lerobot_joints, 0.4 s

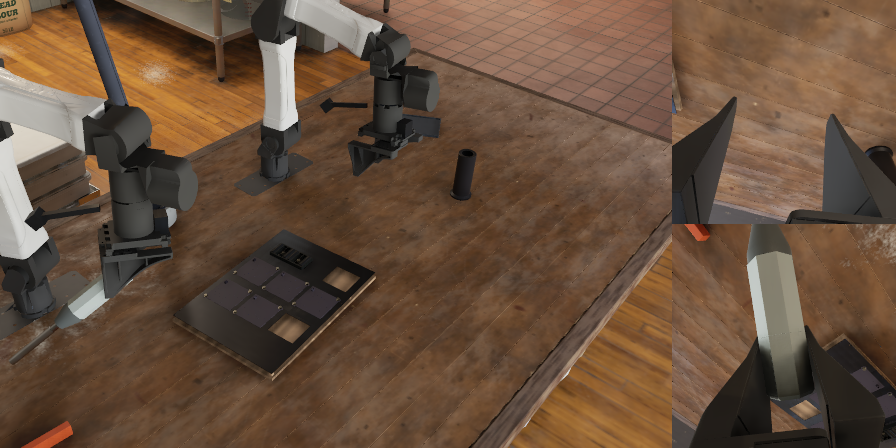R joints 23 -7 103 82 100 -38, 277 -268 161, 9 -15 -98, -87 48 -15, 34. L joints -9 -2 105 71 84 -2, 304 325 122, 11 -8 -99, -11 99 -9, 75. Camera 1034 -653 883, -51 62 -60, 75 66 4
{"right_j1.pos": 23.0, "right_j2.pos": -6.5, "right_j3.pos": 102.9, "right_j4.pos": 82.0, "right_j5.pos": 99.8, "right_j6.pos": -37.9, "right_grip.pos": 45, "left_j1.pos": -9.3, "left_j2.pos": -1.6, "left_j3.pos": 105.4, "left_j4.pos": 70.7, "left_j5.pos": 84.3, "left_j6.pos": -2.3, "left_grip.pos": 100}

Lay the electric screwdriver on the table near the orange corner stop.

{"right_j1.pos": 19.2, "right_j2.pos": 8.2, "right_j3.pos": 101.8, "right_j4.pos": 74.6, "right_j5.pos": 107.8, "right_j6.pos": -46.6, "right_grip.pos": 32, "left_j1.pos": -8.4, "left_j2.pos": -4.4, "left_j3.pos": 108.1, "left_j4.pos": 68.2, "left_j5.pos": 88.7, "left_j6.pos": -7.7, "left_grip.pos": 100}
